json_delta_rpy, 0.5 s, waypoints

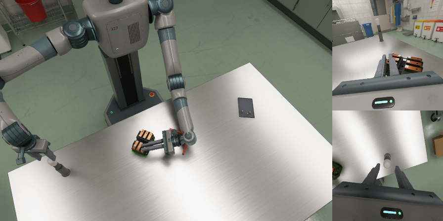R 488 -600 244, -1 1 -100, -50 -87 0, 56. L 597 -163 88, -36 -90 -25, -93 38 0, 11. Base. Camera 1089 -296 1293, -46 25 -85, 48 88 0

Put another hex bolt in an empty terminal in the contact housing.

{"right": {"position": {"x": 0.0, "y": -0.1, "z": 0.0}}, "left": {"position": {"x": 0.7, "y": 0.1, "z": -2.9}, "grip": 0.00}}
